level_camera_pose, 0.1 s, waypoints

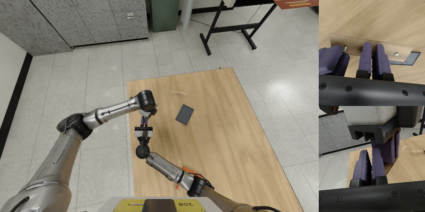R -85 632 171, 0 -5 100, 100 0 0, 6. L -59 648 213, 0 100 -1, 58 1 82, 7. Base. Head 0 69. Camera 1612, 0 93 37, 100 0 0
R479658293500495600600500500006 L485662303500600499558501582007 B500500500 E500500

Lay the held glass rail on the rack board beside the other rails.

R479658292 L485662303500600499558500582000 E503500
